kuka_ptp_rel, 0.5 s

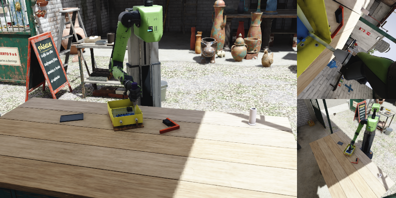R joints -2 18 95 -9 -73, 586 -314 953, 78 -62 -8, 61 78 -8, 0, tips 37 65 102, 20 34 72, 6 33 71, -9 29 63. Torso joints 793. Base. Camera 2179 -751 1590, -88 30 -37, 33 94 -3

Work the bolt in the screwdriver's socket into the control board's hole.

PTP_REL {A1 0.00, A2 -0.19, A3 1.43, A4 -3.56, A5 -0.17}
SET_middle({middle_x 0.2, middle_y 1.2, middle_z 1.2})
SET_ring({ring_x 0.0, ring_y 0.2, ring_z 1.3})
